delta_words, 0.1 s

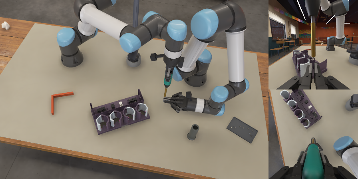R 169 904 743, 0 100 1, 27 -1 96, 36. L 190 1119 740, -98 -1 19, 19 1 98, 4. Camera 2011, 0 81 59, 100 0 0

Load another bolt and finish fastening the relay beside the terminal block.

R left 2 up 2 away 1 close 9 L right 4 near 1 open 6
